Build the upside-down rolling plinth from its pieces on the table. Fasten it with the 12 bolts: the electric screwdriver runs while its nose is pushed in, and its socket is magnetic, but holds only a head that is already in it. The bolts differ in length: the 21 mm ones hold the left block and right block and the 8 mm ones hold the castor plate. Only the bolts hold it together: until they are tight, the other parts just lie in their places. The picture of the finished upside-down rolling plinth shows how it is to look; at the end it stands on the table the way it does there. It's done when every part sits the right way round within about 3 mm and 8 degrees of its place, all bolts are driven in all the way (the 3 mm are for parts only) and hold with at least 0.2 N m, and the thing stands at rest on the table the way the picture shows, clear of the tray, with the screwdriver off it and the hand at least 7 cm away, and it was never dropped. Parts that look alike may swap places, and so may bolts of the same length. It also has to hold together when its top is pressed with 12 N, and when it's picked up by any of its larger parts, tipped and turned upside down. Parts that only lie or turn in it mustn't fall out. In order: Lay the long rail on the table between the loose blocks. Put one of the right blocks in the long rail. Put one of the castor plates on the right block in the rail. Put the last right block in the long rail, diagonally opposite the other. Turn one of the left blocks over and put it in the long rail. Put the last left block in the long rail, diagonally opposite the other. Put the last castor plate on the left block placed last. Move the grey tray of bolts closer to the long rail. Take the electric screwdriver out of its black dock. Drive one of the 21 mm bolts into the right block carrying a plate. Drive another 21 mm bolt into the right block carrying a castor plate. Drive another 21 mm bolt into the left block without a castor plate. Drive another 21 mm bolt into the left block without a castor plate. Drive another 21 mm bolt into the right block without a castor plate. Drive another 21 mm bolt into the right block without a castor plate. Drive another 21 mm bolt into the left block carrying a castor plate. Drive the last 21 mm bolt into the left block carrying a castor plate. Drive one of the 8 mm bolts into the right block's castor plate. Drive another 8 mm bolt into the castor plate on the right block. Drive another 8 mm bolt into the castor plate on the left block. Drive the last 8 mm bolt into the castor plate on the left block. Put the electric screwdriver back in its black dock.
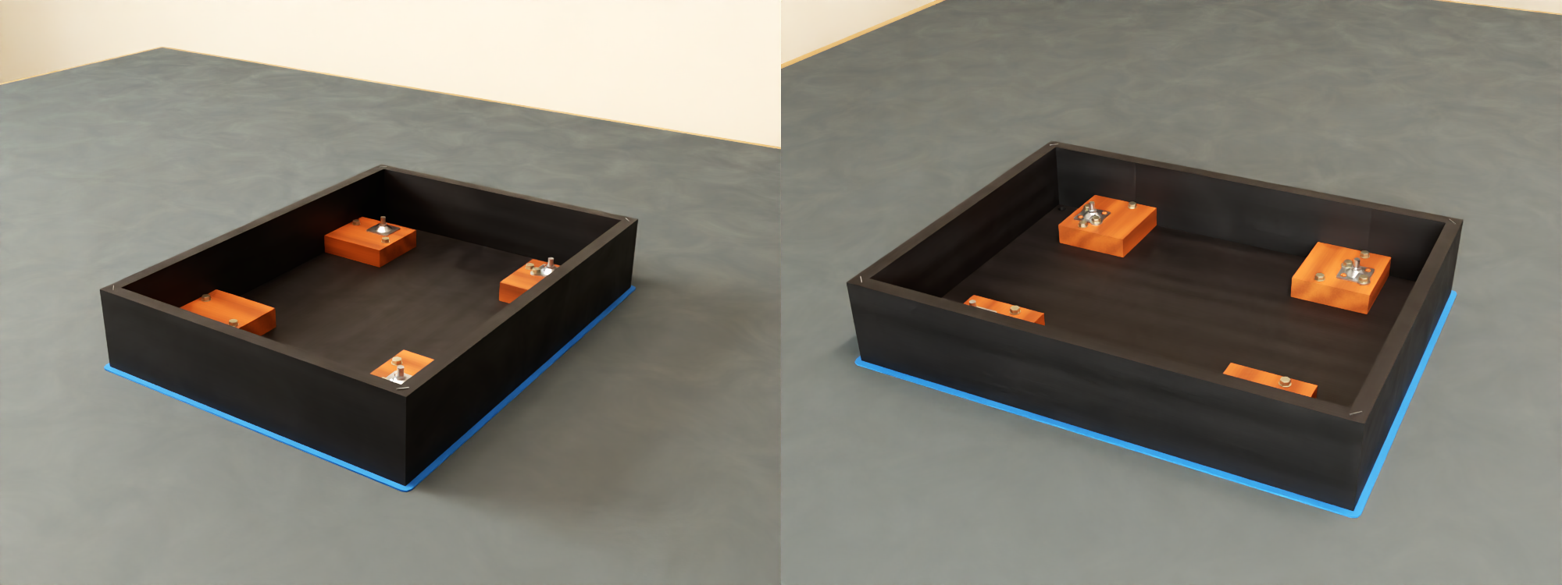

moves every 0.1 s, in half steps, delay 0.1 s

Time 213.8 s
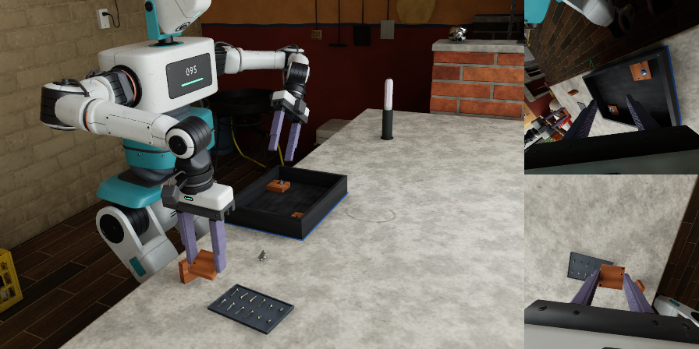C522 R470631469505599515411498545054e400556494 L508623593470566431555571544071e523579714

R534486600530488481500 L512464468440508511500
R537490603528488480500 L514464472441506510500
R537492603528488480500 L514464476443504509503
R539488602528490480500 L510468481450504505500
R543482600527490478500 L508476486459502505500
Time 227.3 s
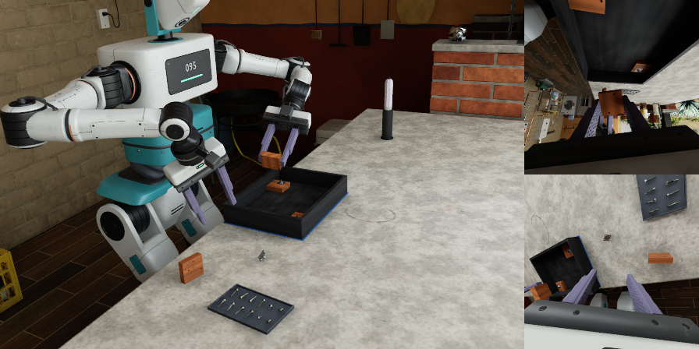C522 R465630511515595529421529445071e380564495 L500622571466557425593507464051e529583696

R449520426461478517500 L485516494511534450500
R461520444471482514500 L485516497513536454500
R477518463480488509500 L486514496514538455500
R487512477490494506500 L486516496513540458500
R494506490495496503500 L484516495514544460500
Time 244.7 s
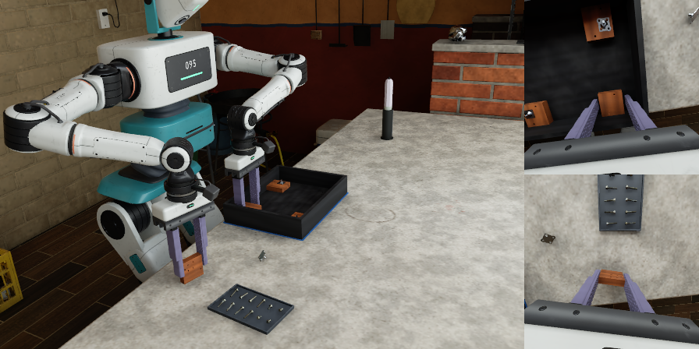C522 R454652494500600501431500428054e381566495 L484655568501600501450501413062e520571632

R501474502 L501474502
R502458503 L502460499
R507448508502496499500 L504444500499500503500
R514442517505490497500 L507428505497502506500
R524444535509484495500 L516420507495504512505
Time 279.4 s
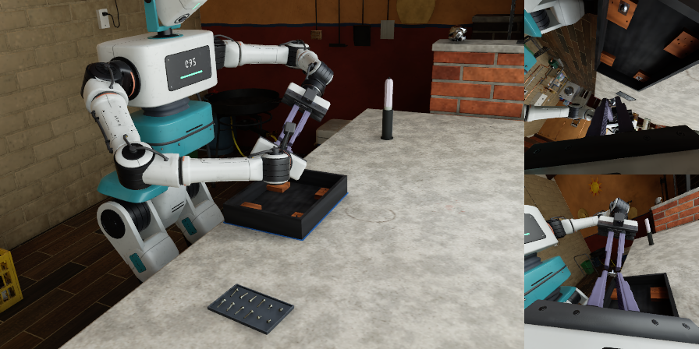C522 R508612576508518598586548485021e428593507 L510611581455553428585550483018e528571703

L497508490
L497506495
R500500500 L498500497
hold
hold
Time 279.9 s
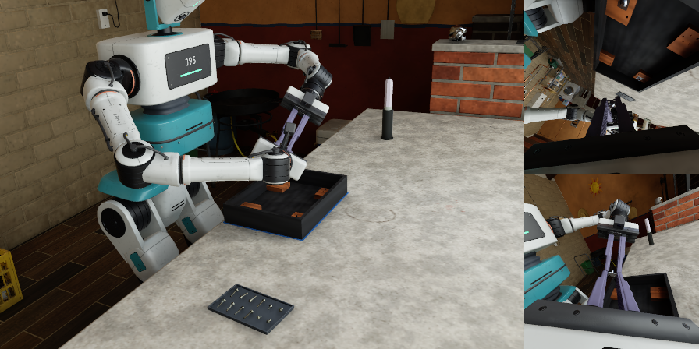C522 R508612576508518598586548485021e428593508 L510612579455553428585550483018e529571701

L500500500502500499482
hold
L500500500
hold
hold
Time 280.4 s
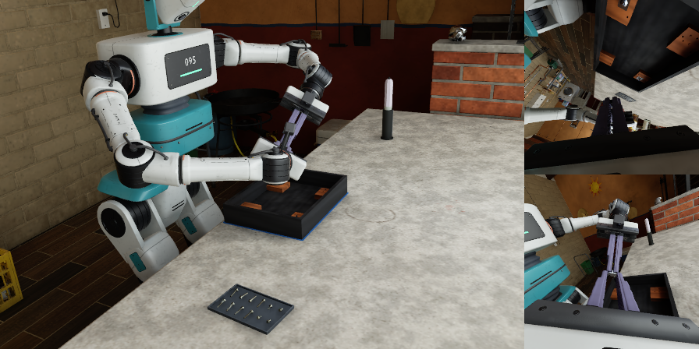C522 R508612576508518598586548485021e428593507 L509612579455553428585550483005e529571701

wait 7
R498500501500500500514
hold
hold
hold
hold
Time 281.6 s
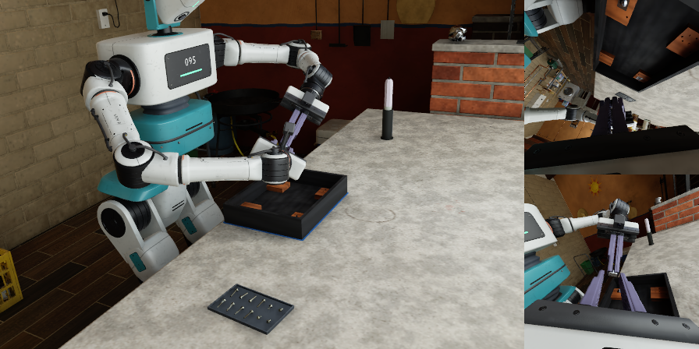C522 R508612576508518598586548484035e428593507 L510612579455553428585550483005e529571701

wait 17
R501498497
R499498494
R497496483498500501500
R495496471497500504505
R492498454493502508500
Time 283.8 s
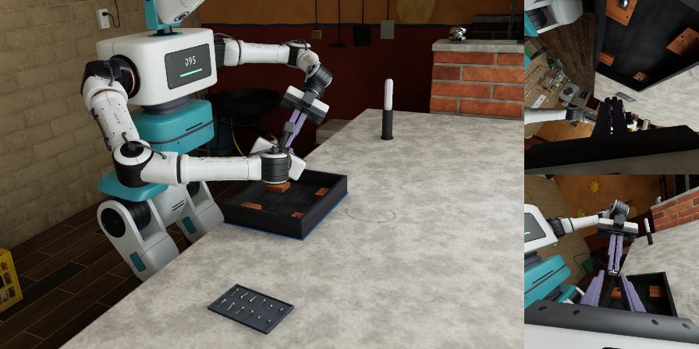C522 R508612572508519598586549484035e428592507 L510612579455553428585550483005e529571701

R492502438488504516513
R487510425482506524500 L503502501501500497500
R481518417473510534514 L509506504503502494500
R476524405468514541500 L517512506510506485500
R478528395465518543510 L525522511517510477500
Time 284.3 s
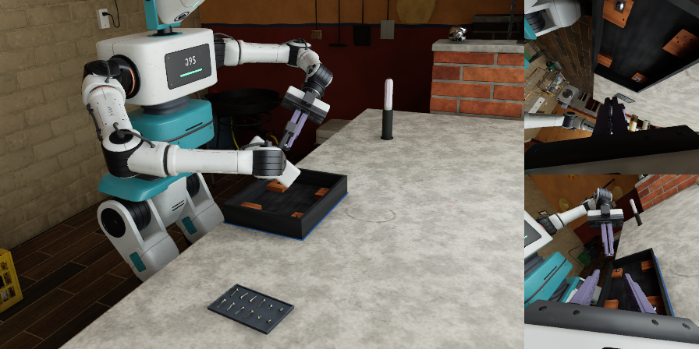C522 R503615550508541591568564466057e424582501 L512613580457558431588545483005e530569700

R479530393465522543500 L536532514523514468500
R480530399462524542509 L543538519529520463500
R480530399461528540500 L550542520534522458500
R479530397462530538510 L556542521536524459500
R478528395461534533500 L558540522537526461500
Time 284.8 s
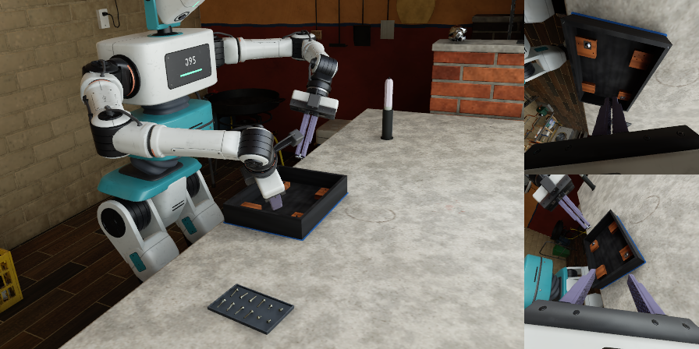C522 R497623521506572569528565430086e422571498 L524624585472587459595519474005e533560687

R476524392460536532509 L558536522538528462500
R477524394461538529500 L556534521538528465500
R479524397462540526509 L550536520535526469500
R480524394460540523500 L539540517530522476500
R481522389461542520508 L529540511522516483500e494496448
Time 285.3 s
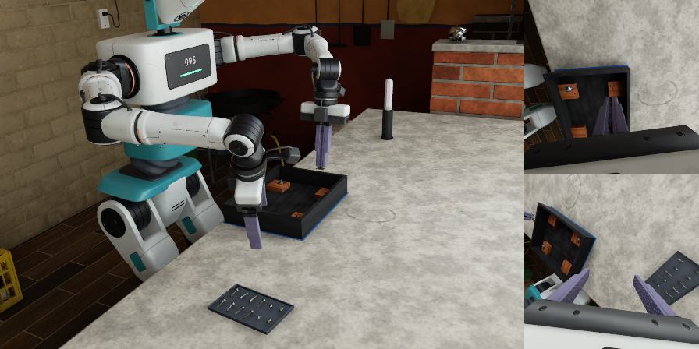C522 R491630492503593536482536409104e420564496 L538634590494600496589503454005e533555667

R481524389463542516500e500482500 L520544507515510489500
R482528395463540512505 L510544501506506494500
R485534412468534509500 L501540502502502499500
R488546433473528506500 L497536504
R493552456481518504500 L498526501
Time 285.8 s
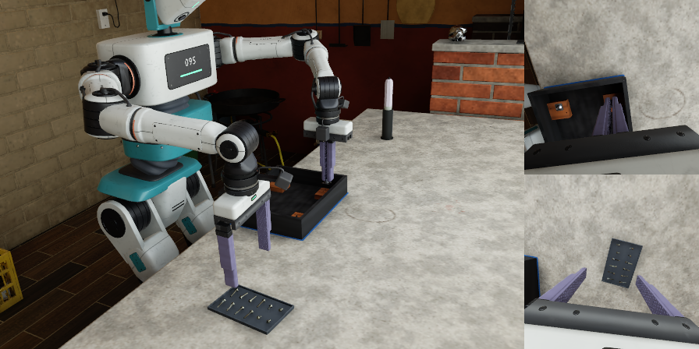C522 R487639466500600505447505415117e421563497 L541645591499600503586502450005e533558662

R496552477491510500500 L500516500
R500544491496504500500 L500508500
R500530500497500499504 L498504501
R501516502
R500506500500500500500
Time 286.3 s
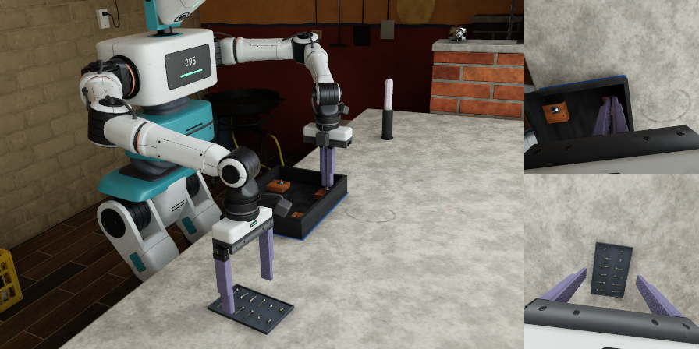C522 R486649463500600501443500418118e421567497 L541647592499600503586502450005e533560662

R500502500
R500500500500500500497
hold
hold
hold
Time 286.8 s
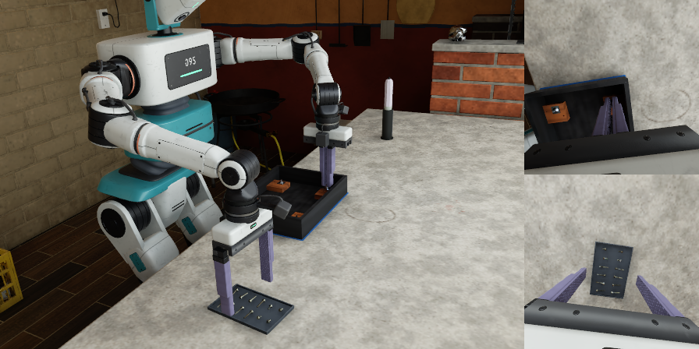C522 R486650463500600501443500418118e422567497 L541647592499600503586502450005e533560662

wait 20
L502502499
L503504501
L501506502499500498500
L499508503
L498510501
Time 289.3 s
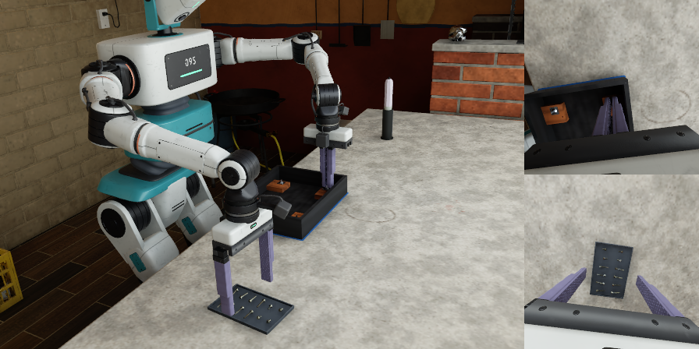C522 R486650463500600501443500418118e422567497 L541649592500600502586501450005e533560662

L500510500
L500508500
hold
L500506500
hold
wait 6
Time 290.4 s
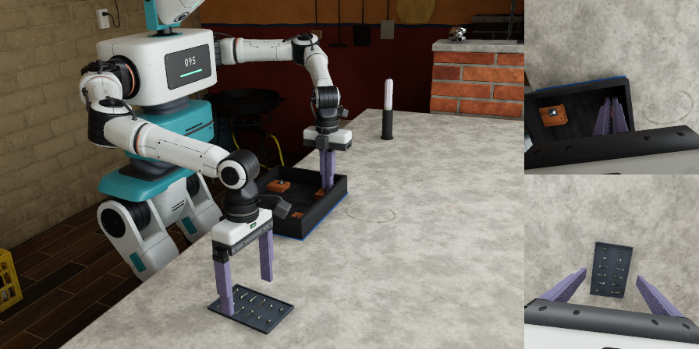C522 R486650463500600501443500418118e422567497 L541650592500600502586501450005e533561662

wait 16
L500506500500498500514
L500506500500498500509
hold
hold
hold
hold
hold
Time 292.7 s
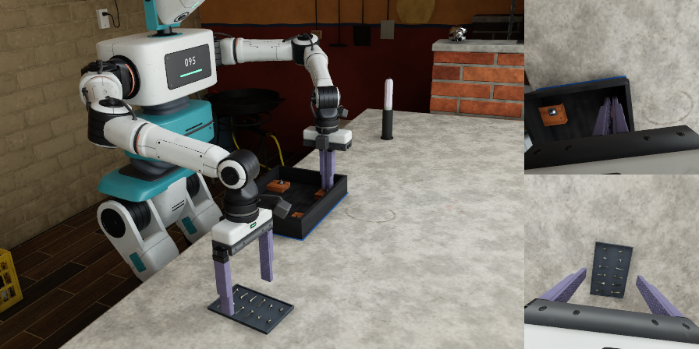C522 R486650463500600501443500418118e422567497 L541650592500600502587501450014e533561662

hold
L500498500
hold
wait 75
R501502502
R501508502
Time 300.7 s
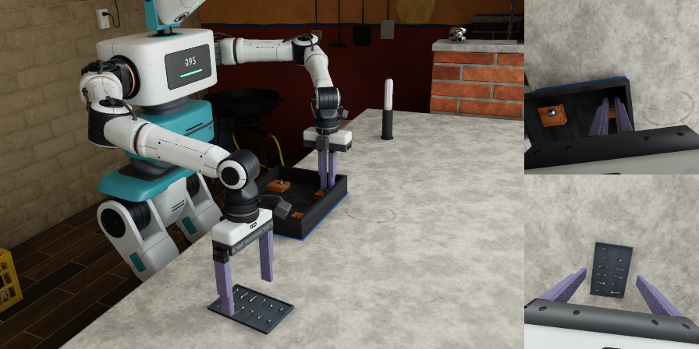C522 R486650463500600501443500418118e422567497 L541651592500600502587501451014e533561662

R499514503
R501522502
R501526502
R501526502
R500522500
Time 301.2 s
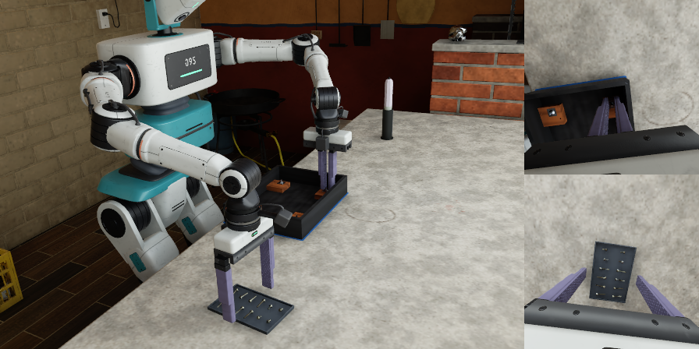C522 R486656463499600501443500418118e423570498 L541651592500600502587501451014e533561662

R502514499
R503506501
R501502502
hold
hold
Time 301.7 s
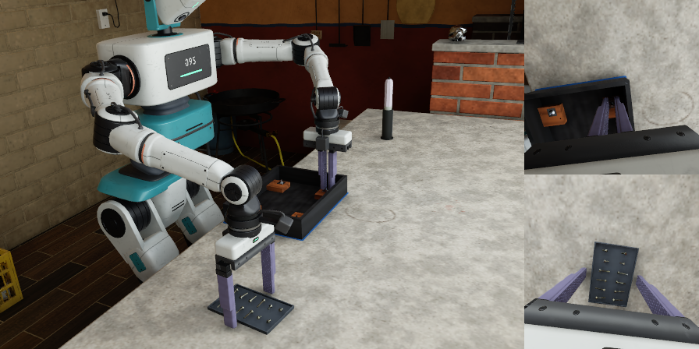C522 R487658463500600501443500418118e423571498 L541651592500600502587501451014e533561662

R500500500500500500468
hold
hold
hold
hold
R500500500
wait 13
R500498500 L500496500
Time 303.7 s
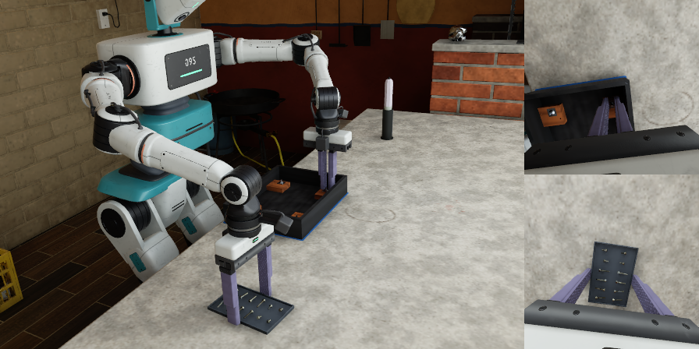C522 R487658463500600501443500418096e423571498 L541651592500600502587501451014e533561662

R500496500 L501486502
R498492501 L501470502
R499488503500504500500 L497452502
R498482505500508500500 L497434502
R497478511500510500500 L501414502
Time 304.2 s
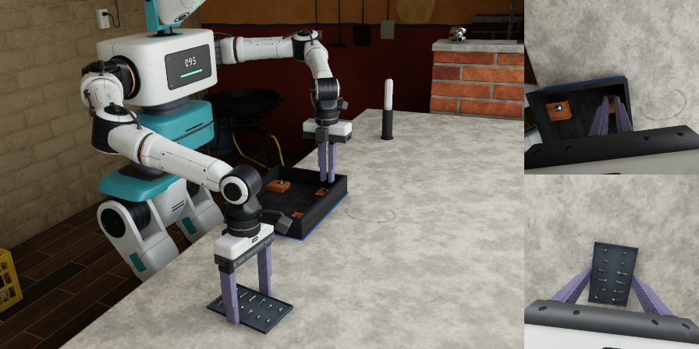C522 R486657464499600501440500420096e422570498 L541640592500600502587501451014e533556664

R490476515500514500500 L501404502
R489478518499520498500 L496402497
R487484521499524498500 L496402497
R485490527502528499500 L500398500
R483492528502530499500 L505402504500502500504
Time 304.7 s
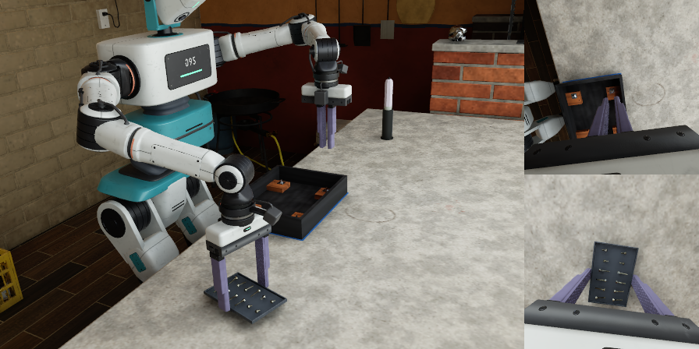C522 R483654469500600501425500434096e415568495 L541612592500600502587501451014e531544665

R482492529500528500500 L508410509502502499500
R480494530501528502500 L515426523503502498503e489462509
R484494532501530502500e479490496 L524444539503504496500
R484494532500530500500 L533462559503506496500
R484492532500528500500 L540476574504510495500
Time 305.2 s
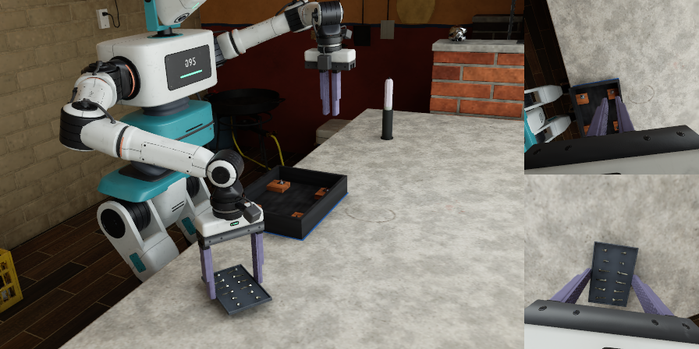C522 R478654478500600501409500458096e408566494 L546594600502600504585500447017e529535671

R479494528500528500500 L543488584505510493506
R479496528502530499500 L544496590505510493500
R480496530502530499500 L545500592505512493510
R484494529500530500500 L544500590507512492500
R487494530501528502500 L544500590508510493503e487504562
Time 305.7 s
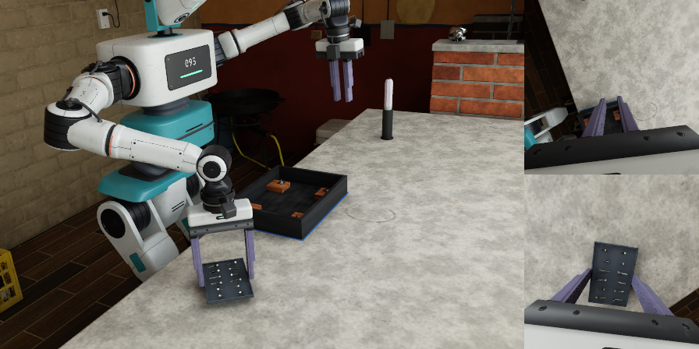C522 R473654486501600501401501486096e401566493 L559592624510599507579497438027e529537690

R484492532501528502500 L545502592506510494500
R481490531500530500500 L548500593505512493504
R480488530500530500500 L549500592507512492500
R482492529500528500500 L550500589508510493503
R482496529500528500500e486492499 L551502591508510493500
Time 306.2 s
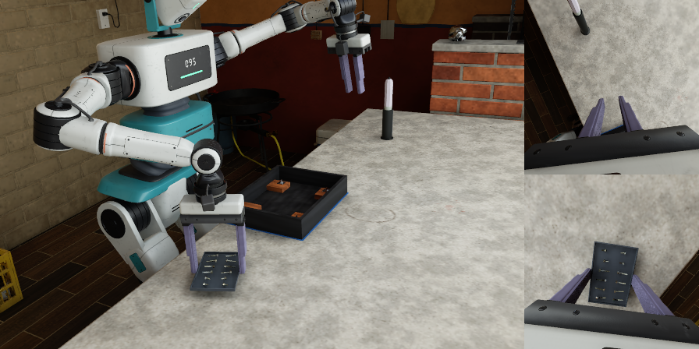C522 R469653494501600501401501514096e395565493 L572593649517598512571496430037e524541707

R480498530501528502500 L550502593508510493503e480510546
R482494529503530501500 L548504593508510493500
R482496526502528499500 L548502590507510492504
R484502520500522500500 L548502590508510493500
R490502515500518500500 L548496590508510493503
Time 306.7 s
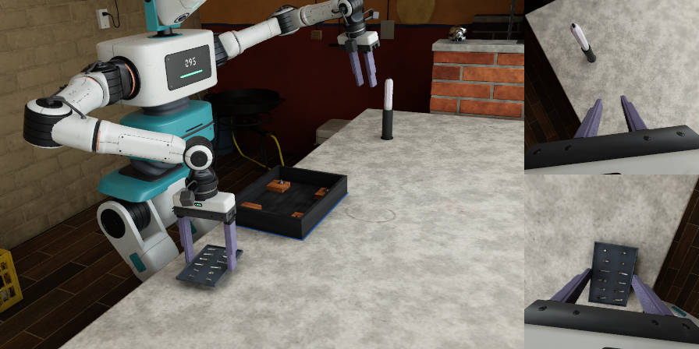C522 R464654501501600501408500540096e392564493 L586593675525596516563496423044e519545718

R492504514501514502500 L548496590508512493500
R494504510500510500500 L548494590508512493504
R497506506500506500500 L547494591509510492500
R499504503 L545496592509510492503
R499502503 L544502590508510493500e485504518
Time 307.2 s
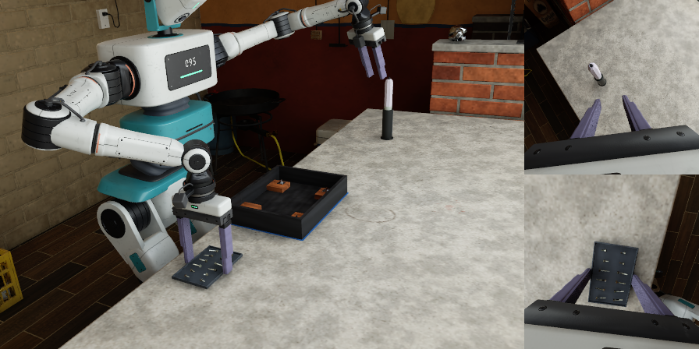C522 R463657503501600502412500548096e391565493 L599592700532593520555499416054e515548724

R501498502 L539512581508508493500
R498498501500500500500 L534522568506506494500
L527532547504506495500
L518536529504504495500
L510532513503502496506
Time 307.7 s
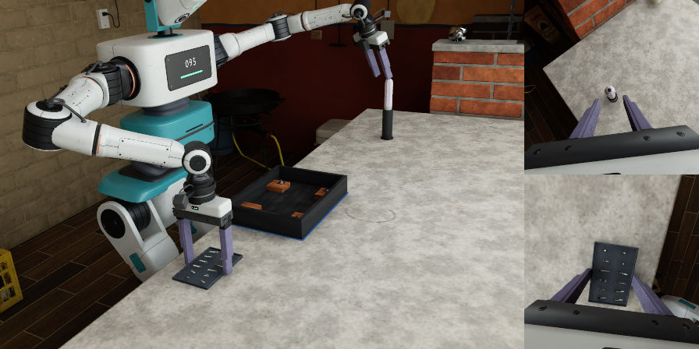C522 R463658503501600501412500548096e391565493 L608599716537590522549501413054e513551727

L504526503
L500518500
hold
L499500498500500500506
L500500500500500500497
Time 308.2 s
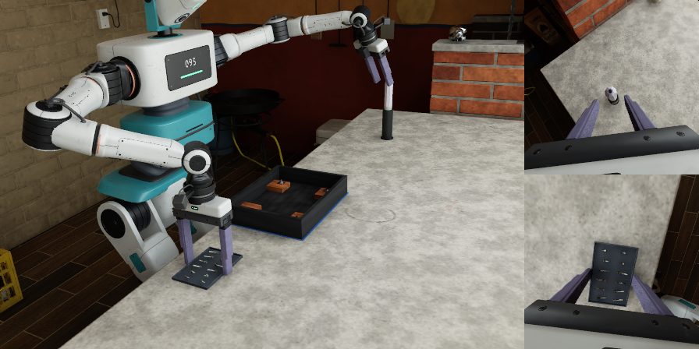C522 R463658503501600501412500548096e391565493 L608603716538590522549501413060e513552728

L500500500
hold
hold
hold
hold
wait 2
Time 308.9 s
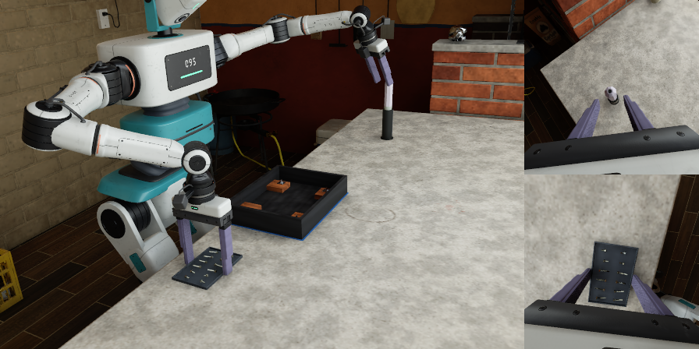C522 R462658503501600501412500548096e391565493 L608603716538590522549501413057e513552728

hold
hold
R500502500500500500516
hold
hold
hold
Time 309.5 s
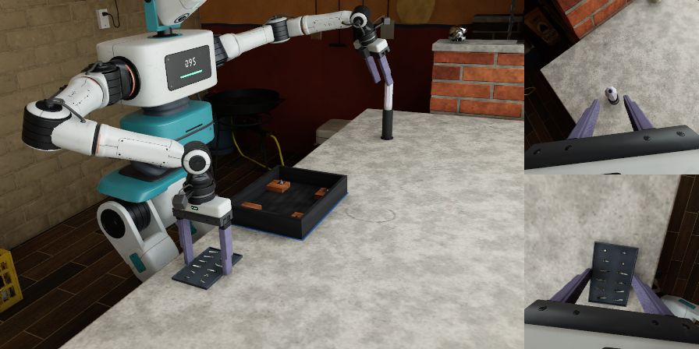C522 R463658503501600501412500548110e391565493 L608603716538590522549501413057e513552728

R501502502
hold
R500500500
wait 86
R500496500
R500488500
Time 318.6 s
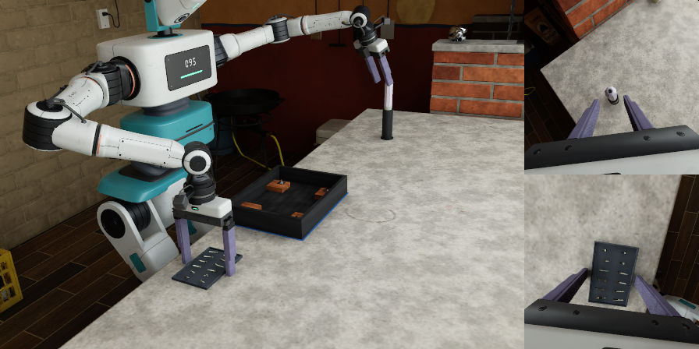C522 R463658503501600501412500548112e391565493 L608603716538590522549501413057e513552728

R502476499500498500500
R502468499500492500500
R501464502500482500460
R501462502500472500460
R501470502500460500460
